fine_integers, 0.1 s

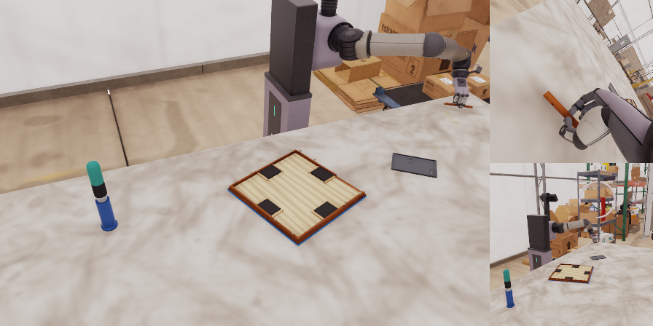R 497 -359 21, -1 1 -100, -46 -89 0, 0, tips 15 31 90, 15 49 91, 5 38 53, -9 36 47. Base. Camera -855 -1490 914, 27 74 -61, 94 -35 0
49694,-35946,2113,-30463,7401,193,16,1462,3052,9031,1527,4890,9119,536,3768,5287,-884,3596,4689,0,0,0

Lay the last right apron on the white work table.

49697,-35946,617,-30459,7359,138,0,1497,3632,8800,1625,4291,8736,536,3770,5278,-883,3599,4681,23,-1,1
